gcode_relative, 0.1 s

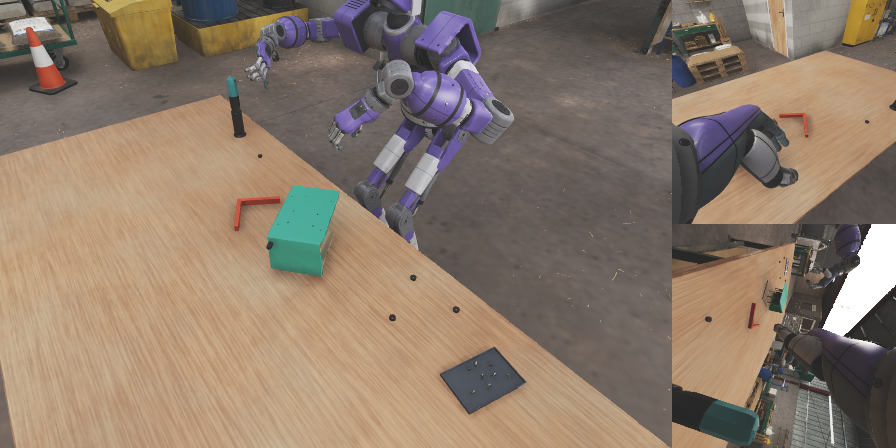R 512 -314 245, 91 -5 -41, 8 100 6, 0, tips 64 96 80, 23 80 105, 5 84 111, -13 79 106. L 502 244 257, -18 -40 -90, -97 21 9, 38, tips 15 -20 125, 21 -73 126, 4 -73 126, -13 -74 122. Base. Camera 1150 1073 845, -45 -61 -65, -80 60 0

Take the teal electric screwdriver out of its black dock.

T1 G91 G1 X-0.9 Y-2.2 Z-0.8 A0.1 B0.0 C-0.7 S0.0
T2 G91 G1 X0.0 Y0.0 Z0.0 A0.0 B0.0 C0.0 S38.0
